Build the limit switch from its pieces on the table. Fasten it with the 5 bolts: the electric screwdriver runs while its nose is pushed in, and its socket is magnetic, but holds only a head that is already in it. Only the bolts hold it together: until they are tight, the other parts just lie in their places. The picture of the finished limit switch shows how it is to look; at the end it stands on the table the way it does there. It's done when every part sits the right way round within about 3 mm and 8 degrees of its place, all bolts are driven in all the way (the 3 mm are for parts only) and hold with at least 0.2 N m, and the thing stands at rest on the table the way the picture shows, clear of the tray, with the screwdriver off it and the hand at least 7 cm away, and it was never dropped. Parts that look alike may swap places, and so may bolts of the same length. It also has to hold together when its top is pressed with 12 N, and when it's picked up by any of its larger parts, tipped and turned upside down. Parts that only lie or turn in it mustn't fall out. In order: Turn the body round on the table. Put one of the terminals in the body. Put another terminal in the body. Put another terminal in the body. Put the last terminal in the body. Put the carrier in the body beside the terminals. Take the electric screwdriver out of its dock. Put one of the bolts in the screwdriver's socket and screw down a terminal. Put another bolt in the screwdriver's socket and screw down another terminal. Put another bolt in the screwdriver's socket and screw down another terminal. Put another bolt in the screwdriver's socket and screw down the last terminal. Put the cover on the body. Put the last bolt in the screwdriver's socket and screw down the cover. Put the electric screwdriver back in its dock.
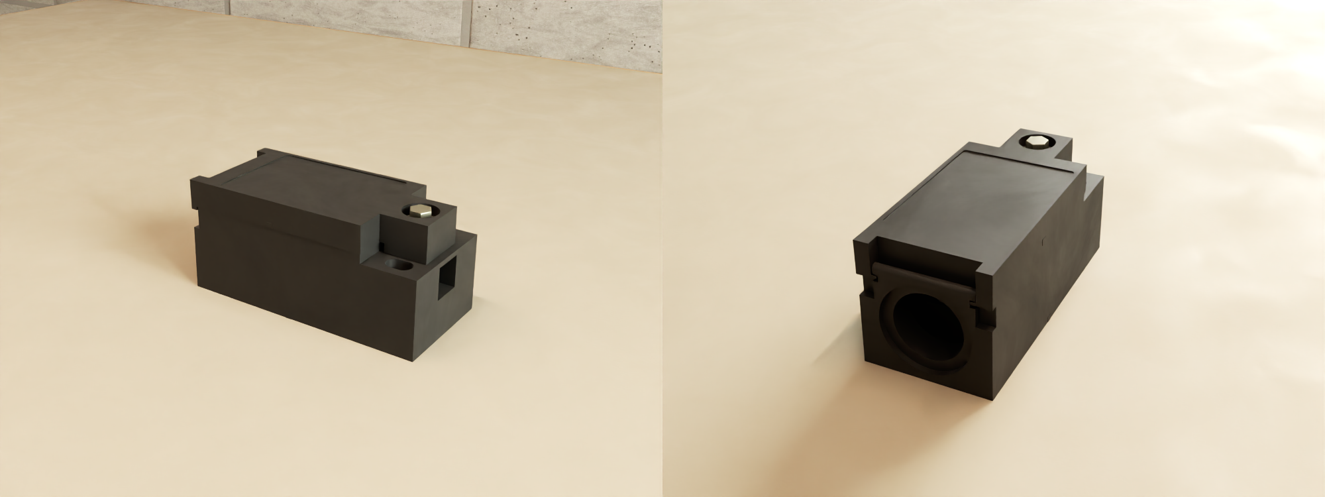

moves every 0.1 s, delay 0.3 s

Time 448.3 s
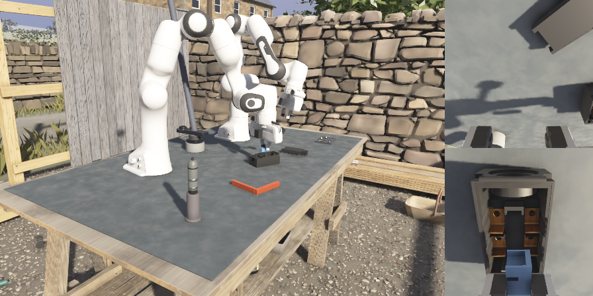C515 R549604625501600499549499413017e470471610 L582578692475596492530500404040e524459760

R513508464
R512512464
R512514464
R512517466499501499500
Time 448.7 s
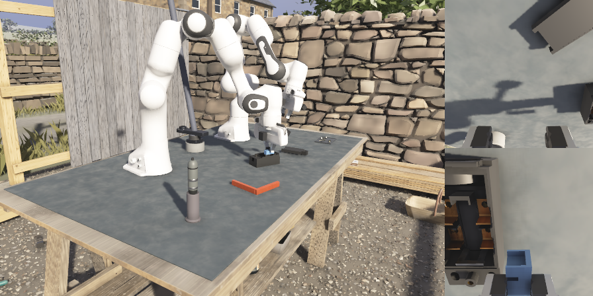C515 R554604613501600499550499413017e471471607 L582578692475597492530500404040e524459760

R511520469
R507522477
R504521486
R502516495
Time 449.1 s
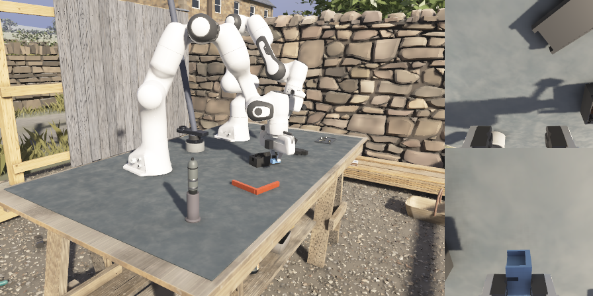C515 R559611598501600498549498413017e478476603 L582578692475597492530500404040e524459760

R500510498
R500505500
R499503501
R500502500
